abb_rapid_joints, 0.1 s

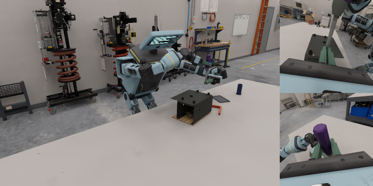R joints 124 8 -72 93 -125 50 39, 568 178 367, 53 76 -37, 82 -57 0, 27. L joints 86 52 -50 88 -36 63 -75, 562 180 222, 3 -99 -14, -100 -3 0, 2. Torso joints 351. Base. Camera 1352 -924 624, -79 50 -35, 54 84 -4
T_ROB_R: MoveAbsJ [123.7,7.8,-71.9,92.7,-124.5,50.2,39.4], vmax, fine, tool0;
T_ROB_R: g_MoveTo 27.3;
T_ROB_L: MoveAbsJ [86.5,51.6,-50.4,87.6,-35.7,63.4,-74.6], vmax, fine, tool0;
T_ROB_L: g_MoveTo 2.4;
Set_torso [350.9];
Set_base [0.0,0.0,0.0];

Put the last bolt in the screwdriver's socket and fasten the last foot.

T_ROB_R: MoveAbsJ [123.5,7.7,-72.1,92.8,-124.9,50.2,39.6], vmax, fine, tool0;
T_ROB_R: g_MoveTo 0.0;
T_ROB_L: MoveAbsJ [86.4,51.6,-50.2,87.8,-35.4,63.2,-74.6], vmax, fine, tool0;
T_ROB_L: g_MoveTo 3.3;
Set_base [0.0,0.1,0.0];
